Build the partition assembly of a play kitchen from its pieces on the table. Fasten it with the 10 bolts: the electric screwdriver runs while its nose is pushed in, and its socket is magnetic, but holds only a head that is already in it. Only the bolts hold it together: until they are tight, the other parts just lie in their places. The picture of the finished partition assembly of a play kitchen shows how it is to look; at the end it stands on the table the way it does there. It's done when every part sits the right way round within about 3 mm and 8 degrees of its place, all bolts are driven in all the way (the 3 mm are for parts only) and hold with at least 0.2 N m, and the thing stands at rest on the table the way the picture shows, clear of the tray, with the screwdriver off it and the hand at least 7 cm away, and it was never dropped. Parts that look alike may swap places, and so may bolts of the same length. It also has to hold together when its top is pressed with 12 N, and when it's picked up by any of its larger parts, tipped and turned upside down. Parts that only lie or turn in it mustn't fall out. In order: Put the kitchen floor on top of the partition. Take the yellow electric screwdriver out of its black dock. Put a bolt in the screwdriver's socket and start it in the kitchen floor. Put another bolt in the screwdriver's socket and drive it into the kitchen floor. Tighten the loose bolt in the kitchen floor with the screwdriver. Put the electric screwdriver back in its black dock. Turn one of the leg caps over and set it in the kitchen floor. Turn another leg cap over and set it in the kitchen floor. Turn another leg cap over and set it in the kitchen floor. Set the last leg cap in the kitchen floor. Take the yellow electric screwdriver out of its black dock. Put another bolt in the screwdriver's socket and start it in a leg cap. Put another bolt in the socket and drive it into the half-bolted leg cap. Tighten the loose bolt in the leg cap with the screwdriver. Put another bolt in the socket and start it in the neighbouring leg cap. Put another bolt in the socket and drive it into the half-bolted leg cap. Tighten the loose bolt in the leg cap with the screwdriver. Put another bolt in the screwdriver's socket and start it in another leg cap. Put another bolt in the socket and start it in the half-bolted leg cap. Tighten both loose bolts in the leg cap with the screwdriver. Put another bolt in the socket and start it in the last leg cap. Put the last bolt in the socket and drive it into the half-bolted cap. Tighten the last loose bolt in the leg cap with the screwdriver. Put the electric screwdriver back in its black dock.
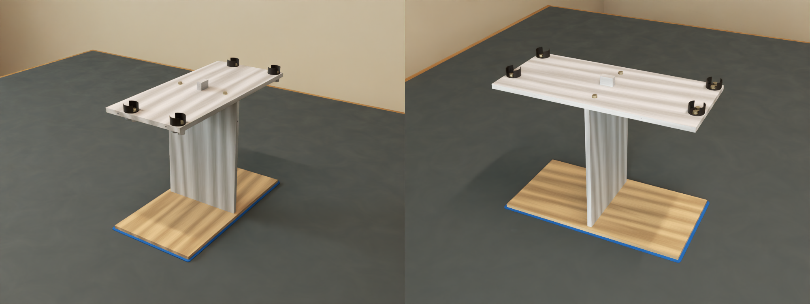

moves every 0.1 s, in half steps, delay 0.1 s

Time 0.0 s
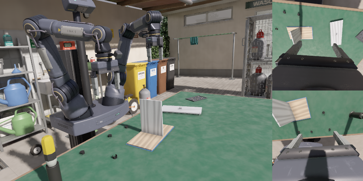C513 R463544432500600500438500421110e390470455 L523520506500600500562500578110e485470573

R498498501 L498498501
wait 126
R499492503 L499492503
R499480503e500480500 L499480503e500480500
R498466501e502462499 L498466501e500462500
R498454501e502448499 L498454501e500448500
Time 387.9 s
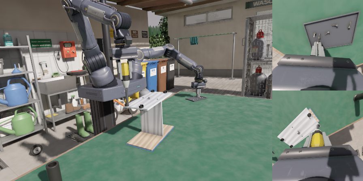C513 R483532438500600500409500459033e425441480 L623610613499600504401500483002e567508645

hold
hold
hold
hold
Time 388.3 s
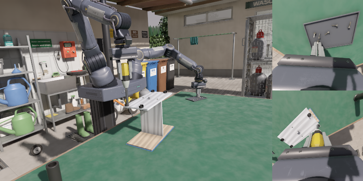C513 R483532438500600500409500459033e425441480 L623610613499600504401500483002e567508645

hold
L498490501
L498476501
L491458489498500501500
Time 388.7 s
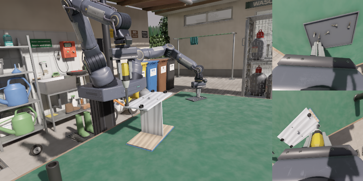C513 R483532438500600499409500459033e425441480 L623608613499600504401500483002e566507645

L475448471494502502500
L457448448484506504500
L444450426473508507500
L433454410465512510500
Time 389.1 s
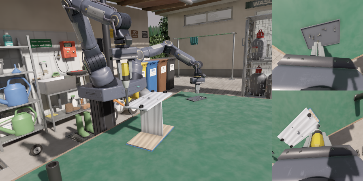C513 R483532438500600500409500459033e425441480 L615598603496600493401495487002e563500648

L432456407459514510500
L430458403454514510500e476522536
L432458400454514510500
L432462402455514507500
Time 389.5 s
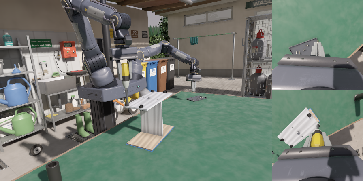C513 R483532438500600499409500459033e425442480 L601589583488593465401487500002e558502655

L432462402455514505500
L430462403455512505500
L432462407455512505500
L431462405454510504500
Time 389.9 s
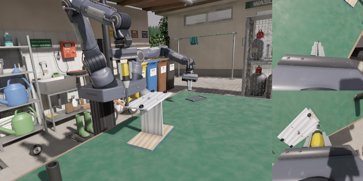C513 R483532438500600500409500458033e425442480 L587581563480577439402485514002e556511659

R498506501500502500500 L431460405454510504500
L430458403453510502500
L434460406455508501500
L434458406453506502500
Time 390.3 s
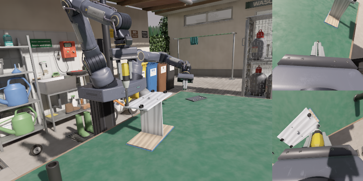C513 R483532438500600500409499459033e425442480 L573573543474552419404490525002e554528659

L439454408453506502500
L439450408457504500500
L439450408463502500500
L448454420474502500500
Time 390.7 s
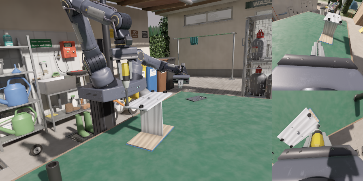C513 R483532438500600500409499459033e425442480 L561563524471526408404498530002e554546652

L459458437485502500500
L474464457
L485472474
L495482487
